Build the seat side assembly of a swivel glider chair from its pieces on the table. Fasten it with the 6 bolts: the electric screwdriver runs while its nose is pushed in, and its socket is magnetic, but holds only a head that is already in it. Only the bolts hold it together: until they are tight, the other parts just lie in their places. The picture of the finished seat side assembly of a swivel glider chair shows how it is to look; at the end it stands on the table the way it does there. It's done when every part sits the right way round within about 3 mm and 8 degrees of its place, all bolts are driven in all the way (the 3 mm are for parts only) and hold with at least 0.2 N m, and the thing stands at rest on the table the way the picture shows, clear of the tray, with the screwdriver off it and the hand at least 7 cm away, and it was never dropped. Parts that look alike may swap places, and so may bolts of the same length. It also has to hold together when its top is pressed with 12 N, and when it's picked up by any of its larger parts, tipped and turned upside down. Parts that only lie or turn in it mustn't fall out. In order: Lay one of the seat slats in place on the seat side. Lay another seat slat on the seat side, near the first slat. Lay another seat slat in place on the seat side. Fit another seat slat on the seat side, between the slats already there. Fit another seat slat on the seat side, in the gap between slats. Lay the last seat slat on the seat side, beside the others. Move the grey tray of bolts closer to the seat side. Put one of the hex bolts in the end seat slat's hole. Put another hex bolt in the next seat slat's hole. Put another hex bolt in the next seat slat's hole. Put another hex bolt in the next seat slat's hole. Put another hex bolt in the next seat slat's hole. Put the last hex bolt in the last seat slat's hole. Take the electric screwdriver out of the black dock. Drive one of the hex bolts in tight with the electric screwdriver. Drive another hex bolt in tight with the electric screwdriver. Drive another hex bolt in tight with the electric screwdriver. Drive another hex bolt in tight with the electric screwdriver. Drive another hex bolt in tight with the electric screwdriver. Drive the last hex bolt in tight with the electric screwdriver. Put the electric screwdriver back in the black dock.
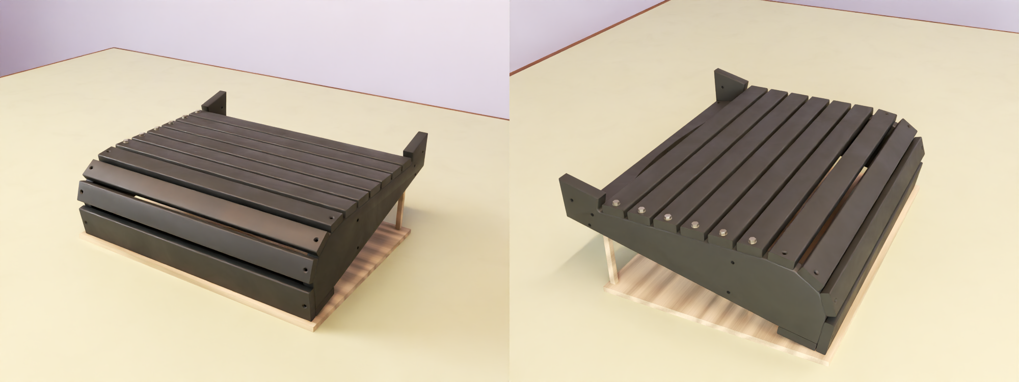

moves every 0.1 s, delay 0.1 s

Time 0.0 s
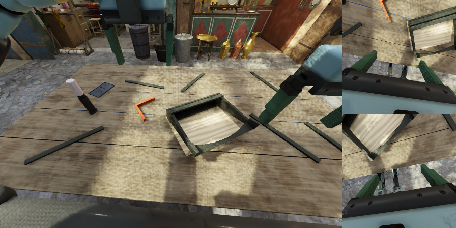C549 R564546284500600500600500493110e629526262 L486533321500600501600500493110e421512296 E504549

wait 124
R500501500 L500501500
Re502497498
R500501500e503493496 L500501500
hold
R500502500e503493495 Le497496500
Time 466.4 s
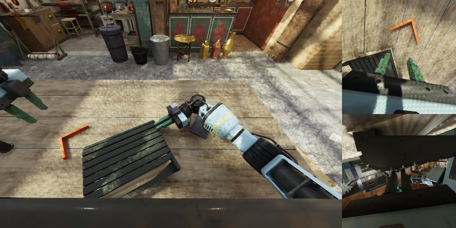C550 R485605319413519454547500412011e578593282 L393573310500600500494500600046e360530240 E500550

hold
hold
hold
hold
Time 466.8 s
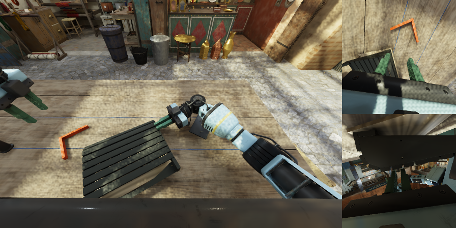C550 R485605319413519454547500412011e578593282 L393573309500600500494500600046e360530240 E500550

hold
hold
hold
hold
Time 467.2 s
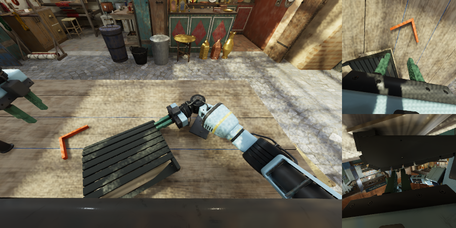C550 R485605319413519454547500412011e578593282 L393573309500600500494500600046e360530240 E500550

hold
hold
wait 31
R502498501
R505495503501500499500
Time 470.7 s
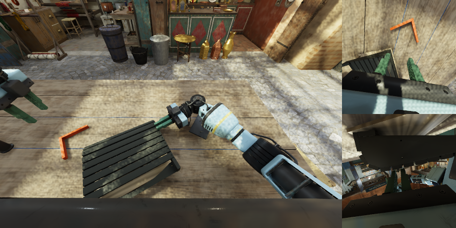C550 R485605319413519454547500412011e578593282 L393573309500600500494500600046e360530240 E500550

R510492506503500497500
R517490509505500494517
R525490512509499488500
R531494516514498483500
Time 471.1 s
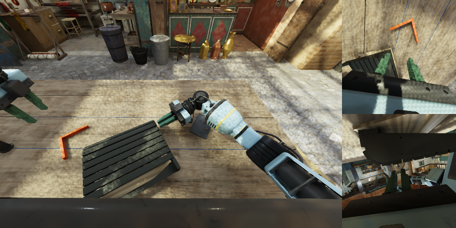C550 R490602322414524455547501412016e582590284 L393573309500600500494500600046e360530240 E500550

R536502519517497479500
R540510521518497477500
R542515522518497476500
R544518522518496476500
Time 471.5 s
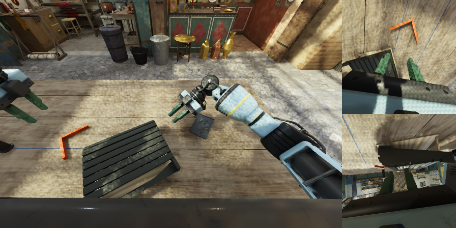C550 R505603329428557462551507414028e590578289 L393573310500600500494500600046e360530240 E500550

R545519521517495476500
R546518521517495475500
R546516522516495475500
R545515523515494475500
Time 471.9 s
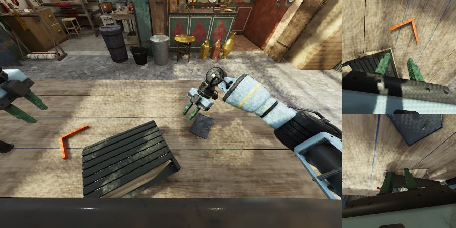C550 R524611339456587477560509420028e596568291 L393573309500600500494500600046e360530240 E500550

R543516522514494476500
R538518519513495478500
R529521513510496483500
R519522509506497489500
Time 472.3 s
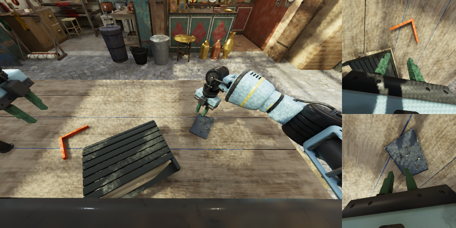C550 R542618348490599494568503427028e597563292 L393573309500600500494500600046e360530240 E500550

R510523505503499495500
R503521502
R500516500
R499509499
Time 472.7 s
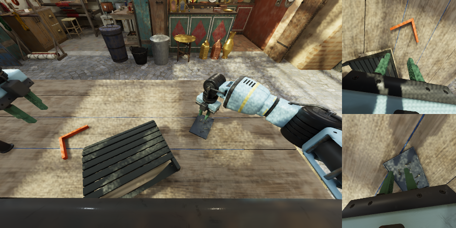C550 R548627351500600500570500429028e597565291 L393573309500600500494500600046e360530240 E500550

R499503500
hold
hold
hold
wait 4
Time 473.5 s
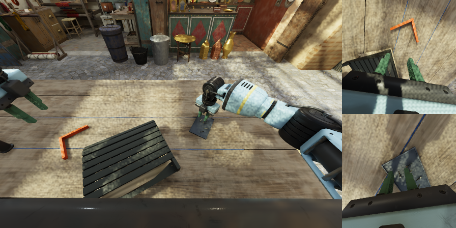C550 R548630350500600500570500429028e596566291 L393573309500600500494500600046e360530240 E500550

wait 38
R499501499500500500483
R497501497500499500500
R494502494500498499500
R492502492500497499500
R491503491500496500500
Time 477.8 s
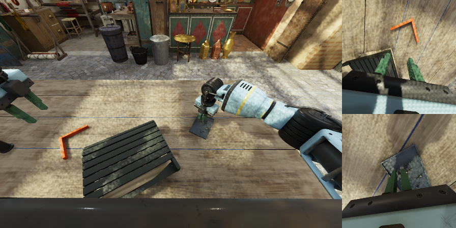C550 R546630349501600500571500430011e596566291 L393573309500600500494500600046e360530240 E500550

R493503493500496500500
R496503495
hold
hold
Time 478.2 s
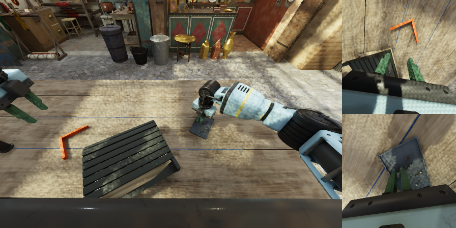C550 R543631346501600500574500433011e596567291 L393573309500600500494500600046e360530240 E500550

hold
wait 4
R500502500
R500503501
R499504500499499500500
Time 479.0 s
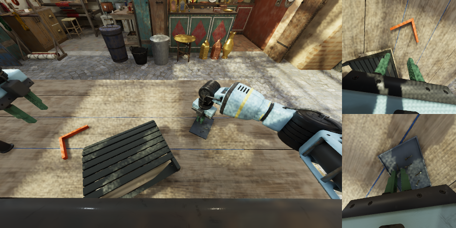C550 R543632346501600500574500433011e596568291 L393573310500600500494500600046e360530240 E500550

R499503500
R500503500500500500500
R501503500
R501503500
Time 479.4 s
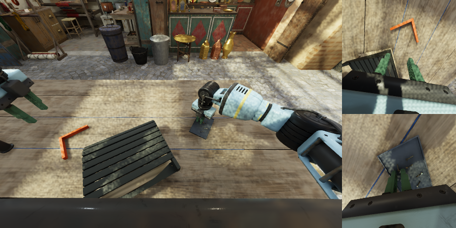C550 R543633346501600500575499433011e595568291 L393573309500600500494500600046e360530240 E500550

R501503500
R500500500
hold
hold
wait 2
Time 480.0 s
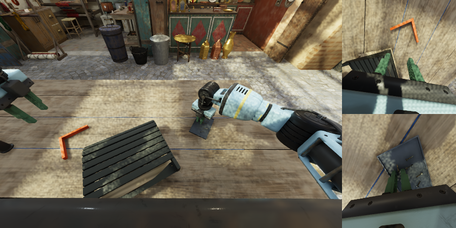C550 R543633346501600500575499433011e595568291 L393573309500600500494500600046e360530240 E500550

hold
hold
hold
R501500500500500500489
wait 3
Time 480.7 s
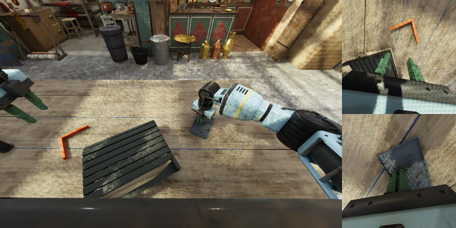C550 R543633346501600500575499433006e596568291 L393573309500600500494500600046e360530240 E500550

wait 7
R500498500
R500495500
R500488500
R499481500
R496475498499501502500
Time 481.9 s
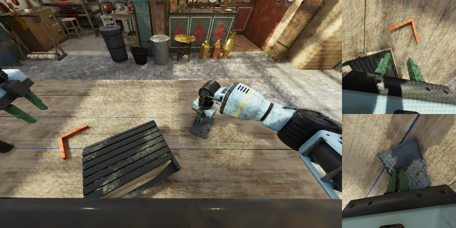C550 R543631346501600500575499433006e596567291 L393573309500600500494500600046e360530240 E500550

R491472493497502505500
R483473486494503510500
R475476479491505515500
R468478474488507519500
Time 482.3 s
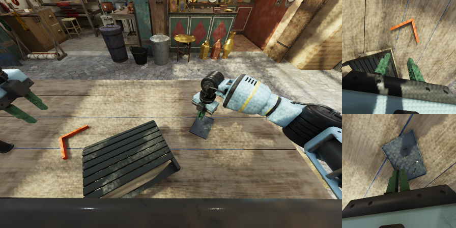C550 R539620343493600496573502431006e598564291 L393573310500600500494500600046e360530240 E500550

R464479471487508521500
R463479470486508521500
R462479470484507521500
R462478470484507521500
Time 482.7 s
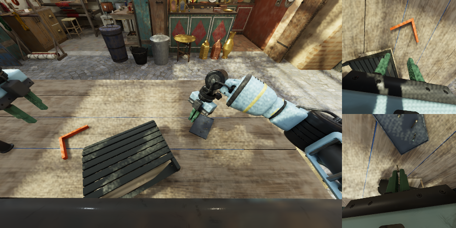C550 R525610331464591481563509423006e600568289 L393573309500600500494500600046e360530240 E500550

R463477470484507521500
R464477471483506520500
R464478471483505520500
R467482473485504517500
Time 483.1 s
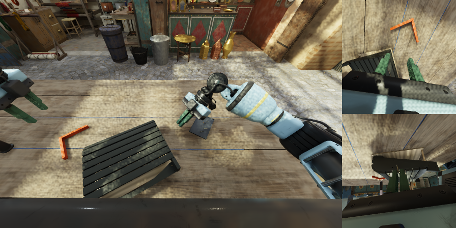C550 R509600318436569466552506415006e600575286 L393573310500600500494500600046e360530240 E500550

R472490477488504513500
R477499483492502509500
R482507488496501505500
R487509492
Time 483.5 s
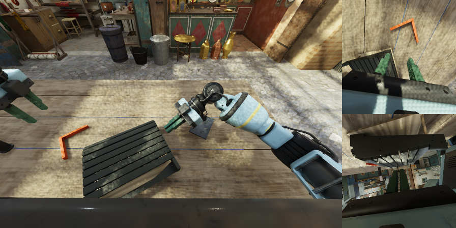C550 R496596308423548459547500412006e597584282 L393573310500600500494500600046e360530240 E500550

R492508495
R496505498500500500500
hold
hold
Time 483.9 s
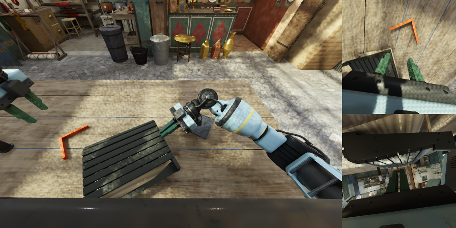C550 R492599306422547459547500412006e595586281 L393573310500600500494500600046e360530240 E500550

hold
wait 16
R498500503
R496501506
R493502510
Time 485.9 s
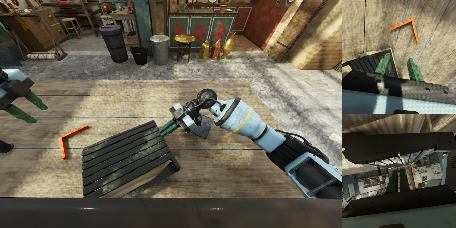C550 R492599307422547459547500412006e595586282 L393573310500600500494500600046e360530240 E500550

R491503514
R491504513
R493506510
R496506505
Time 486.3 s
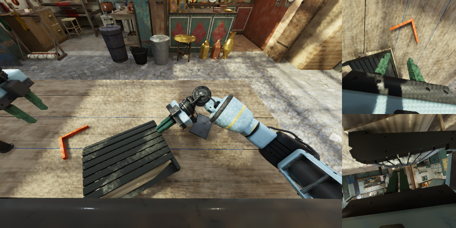C550 R488601312422547458547500412006e589586284 L393573309500600500494500600046e360530240 E500550

R499505502
hold
hold
hold
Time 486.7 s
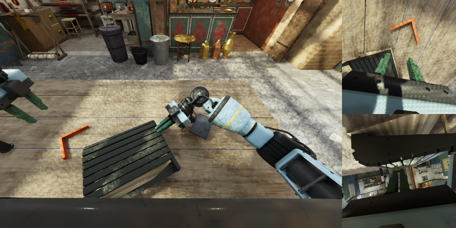C550 R488602313422547459547500412006e588586284 L393573309500600500494500600046e360530240 E500550

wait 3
R500501500
R499502500
R499503500
R500504500
R500504500
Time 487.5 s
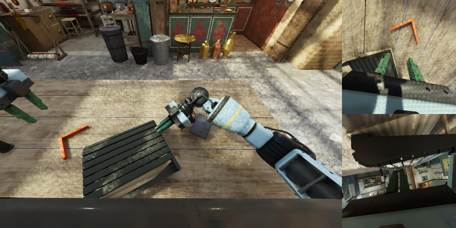C550 R488603313422547459547500412006e588586284 L393573309500600500494500600046e360530240 E500550

R500504500
R500500500
hold
hold
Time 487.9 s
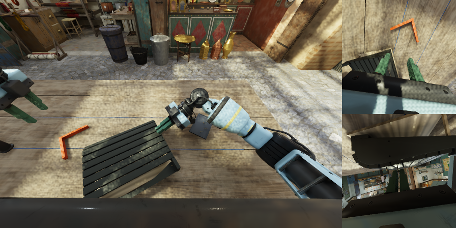C550 R488604313422547459547500412006e588587284 L393573310500600500494500600046e360530240 E500550

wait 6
R500501499
R499501499
hold
R499502499
R499502499
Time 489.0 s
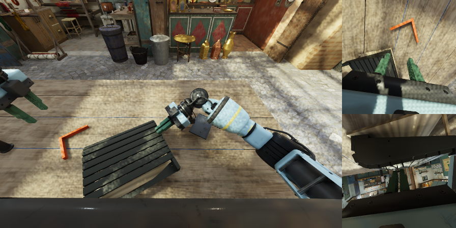C550 R487604313422547459547500412006e587587284 L393573310500600500494500600046e360530240 E500550

R499502499499500502500
R500500501497500506500
R501500501495500509500
R502500501494500511500
